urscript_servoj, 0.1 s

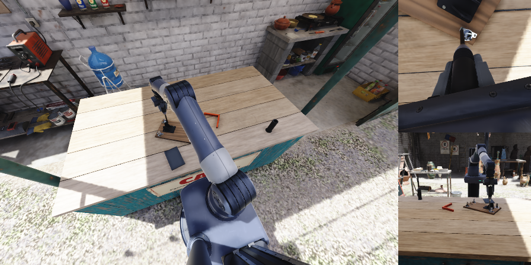R joints -14 72 36 0 63 -2, 725 164 931, 15 4 -99, -26 97 0, 32. Torso joints 590. Base. Camera 10 132 1604, 54 -18 -82, -31 -95 0
servoj([-0.2391, 1.2597, 0.6241, 0.0085, 1.0962, -0.0288])
rq_move(180)
set_torso([0.590])
set_base([0.000, 0.000, 0.0000])

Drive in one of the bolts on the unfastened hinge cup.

servoj([-0.2391, 1.2636, 0.6279, 0.0094, 1.0870, -0.0292])
rq_move(255)
